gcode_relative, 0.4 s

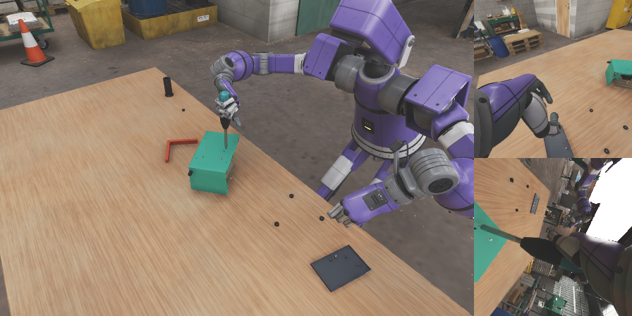R 543 -248 288, 89 30 -34, -32 95 0, 0, tips 65 96 78, 21 36 85, 5 31 77, -12 23 56. L 501 237 258, -18 -39 -90, -97 22 9, 13, tips 17 -27 106, 18 -66 108, 7 -44 74, -10 -40 66. Base. Camera 998 475 845, -45 -61 -65, -80 60 0

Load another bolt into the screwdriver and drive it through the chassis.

T1 G91 G1 X8.9 Y1.2 Z-2.9
T2 G91 G1 X0.0 Y0.0 Z0.0 A0.0 B0.0 C0.0 S12.4
